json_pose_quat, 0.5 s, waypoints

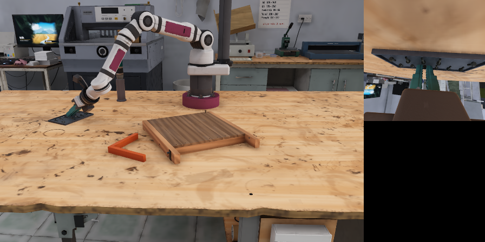R 202 -529 17, -44 -69 -57, 85 -53 0, 6. Camera 1349 -32 384, -94 -4 -33, -4 100 -1
{"arm": {"position": [0.202, -0.529, 0.017], "rotation": [0.224, 0.776, 0.428, -0.405], "gripper": 0.006}}

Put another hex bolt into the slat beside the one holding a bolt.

{"arm": {"position": [0.204, -0.507, 0.053], "rotation": [0.210, 0.786, 0.442, -0.377]}}
